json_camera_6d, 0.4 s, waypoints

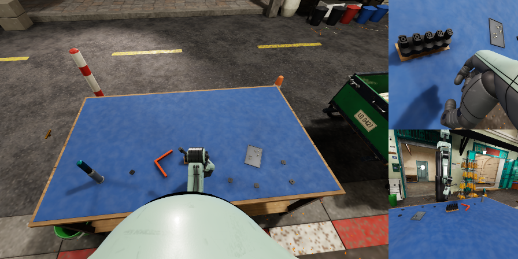R 20 249 898, -28 78 56, 71 -22 67, 22, tips 22 28 129, 22 85 131, 8 52 90, -14 49 80. Base. Camera 968, 0 -61 -79
{"arm": {"position": [0.020, 0.249, 0.898], "rotation": [-0.640, -0.587, 0.496, 0.713, -0.215, 0.667], "gripper": 0.022, "thumb": [0.022, 0.028, 0.129], "index": [0.022, 0.085, 0.131], "middle": [0.008, 0.052, 0.090], "ring": [-0.014, 0.049, 0.080]}, "base": [0.000, 0.000, 0.000]}

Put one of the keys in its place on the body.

{"arm": {"position": [0.089, 0.261, 0.904], "rotation": [-0.258, -0.778, 0.573, 0.942, -0.072, 0.327], "gripper": 0.022, "thumb": [0.022, 0.028, 0.129], "index": [0.023, 0.085, 0.131], "middle": [0.008, 0.052, 0.089], "ring": [-0.014, 0.049, 0.079]}, "base": [0.000, 0.000, 0.000]}
